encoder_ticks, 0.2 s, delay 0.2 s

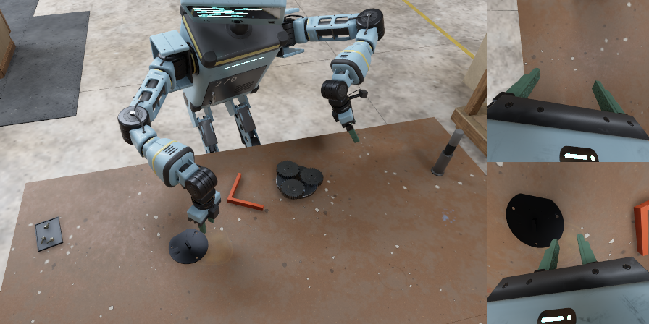R joints 117 46 -92 70 -90 85 -7, 618 -373 66, 0 0 -100, -52 86 0, 35. L joints 144 42 -124 116 -106 86 -49, 520 294 115, 27 43 -86, 85 -53 1, 101. Torso joints 349. Base. Camera 1276 -578 1078, -61 31 -73, 47 88 -1
3385,2570,999,2841,1018,3011,1965,35,3692,2524,639,3362,845,3026,1490,101,349,0,0,2048

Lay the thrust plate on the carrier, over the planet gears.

3374,2587,1007,2751,1019,3011,2051,30,3692,2525,639,3362,846,3026,1489,101,349,0,0,2048
